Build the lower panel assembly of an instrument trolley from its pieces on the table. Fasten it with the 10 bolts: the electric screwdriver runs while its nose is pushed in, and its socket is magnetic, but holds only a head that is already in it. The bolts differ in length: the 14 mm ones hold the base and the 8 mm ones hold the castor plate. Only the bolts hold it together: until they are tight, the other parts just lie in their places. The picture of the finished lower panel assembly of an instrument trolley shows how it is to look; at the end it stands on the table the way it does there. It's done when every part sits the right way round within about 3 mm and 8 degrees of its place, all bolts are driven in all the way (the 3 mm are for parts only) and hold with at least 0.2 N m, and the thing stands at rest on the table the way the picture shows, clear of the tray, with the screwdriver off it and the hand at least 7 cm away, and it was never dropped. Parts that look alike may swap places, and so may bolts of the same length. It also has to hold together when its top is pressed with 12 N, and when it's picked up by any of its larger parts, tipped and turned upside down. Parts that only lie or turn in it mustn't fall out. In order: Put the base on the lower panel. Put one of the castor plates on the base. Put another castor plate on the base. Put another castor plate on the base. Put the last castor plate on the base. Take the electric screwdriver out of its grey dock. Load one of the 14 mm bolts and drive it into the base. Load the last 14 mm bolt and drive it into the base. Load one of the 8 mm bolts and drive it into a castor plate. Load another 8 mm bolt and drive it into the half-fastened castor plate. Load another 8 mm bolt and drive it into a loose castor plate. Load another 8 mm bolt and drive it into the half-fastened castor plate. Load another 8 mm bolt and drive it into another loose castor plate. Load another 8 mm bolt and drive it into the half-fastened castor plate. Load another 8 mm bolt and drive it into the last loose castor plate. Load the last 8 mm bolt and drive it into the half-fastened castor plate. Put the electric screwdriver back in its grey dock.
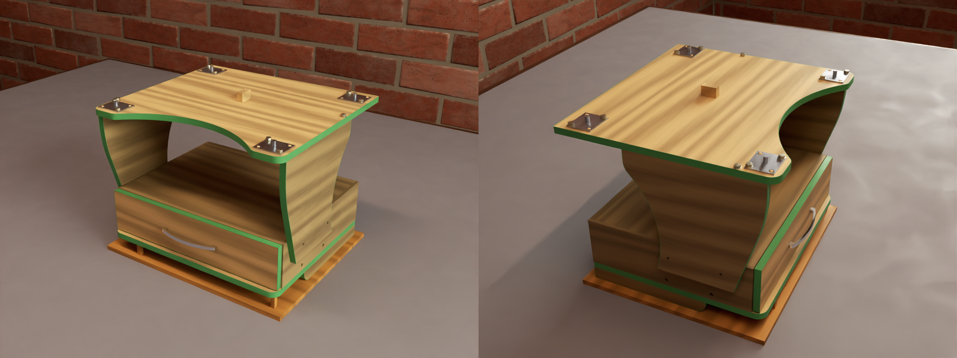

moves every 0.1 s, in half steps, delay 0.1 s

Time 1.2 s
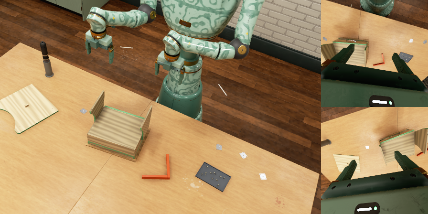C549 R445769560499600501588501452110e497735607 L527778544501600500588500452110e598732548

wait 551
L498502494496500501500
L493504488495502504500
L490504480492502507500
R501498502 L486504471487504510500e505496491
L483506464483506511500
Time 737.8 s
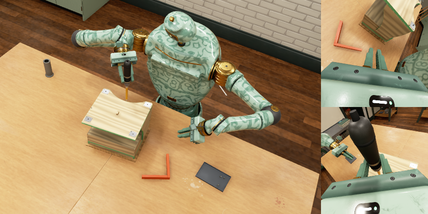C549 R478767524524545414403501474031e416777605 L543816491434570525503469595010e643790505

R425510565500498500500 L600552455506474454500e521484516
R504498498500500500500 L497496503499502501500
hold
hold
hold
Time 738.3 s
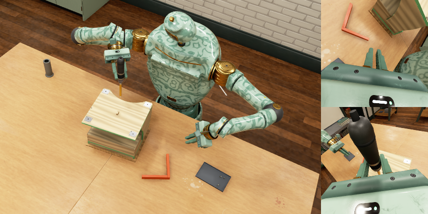C549 R472769527523546414403500474031e413781616 L550820487441577523493467594010e646789507

hold
hold
R503498500
hold
hold
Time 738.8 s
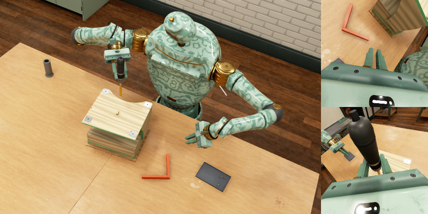C549 R472768528524545414404501474031e413781616 L550820487441578523493467594010e646789507

hold
hold
hold
hold
hold
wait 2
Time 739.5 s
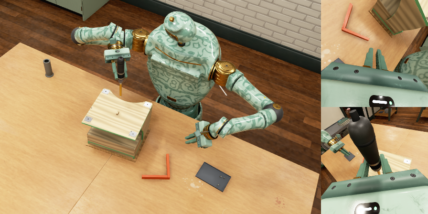C549 R472768528524545414404501474031e413781616 L549820487441578523494467594010e646789507

hold
hold
hold
hold
hold
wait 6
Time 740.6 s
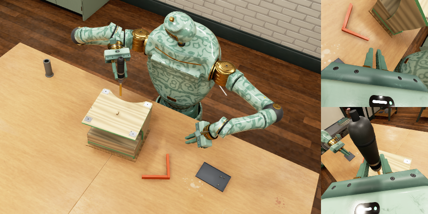C549 R472768528524545414404501474031e413781616 L549820487441578523494467594010e646789507

hold
hold
hold
hold
hold
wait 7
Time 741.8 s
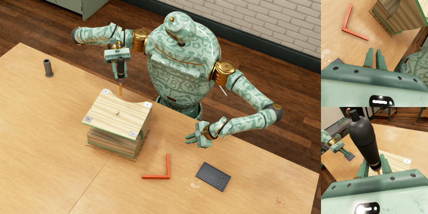C549 R472768528524545414404501474031e413781616 L549820487441578523494467594010e646789507

hold
hold
hold
hold
hold
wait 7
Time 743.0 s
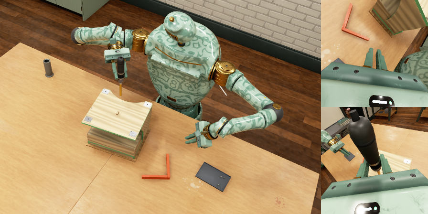C549 R472768528524545414404501474031e413781616 L549820487441578523494467594010e646789507

hold
hold
hold
hold
hold
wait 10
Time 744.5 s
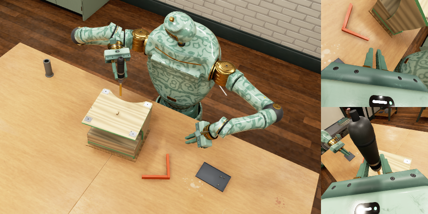C549 R472768528524545414404501474031e413781616 L549820487441578523494467594010e646789507

hold
hold
hold
hold
hold
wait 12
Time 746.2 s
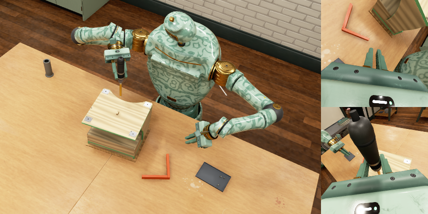C549 R472768528524545414404501474031e413781616 L549820487441578523494467594010e646789507

hold
hold
hold
hold
hold
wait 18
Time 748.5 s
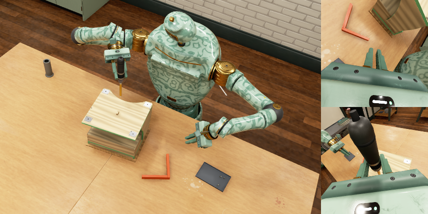C549 R472768528524545414404501474031e413781616 L549820487441578523494467594010e646789507

hold
hold
hold
hold
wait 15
R500498503 L501500501500498500503
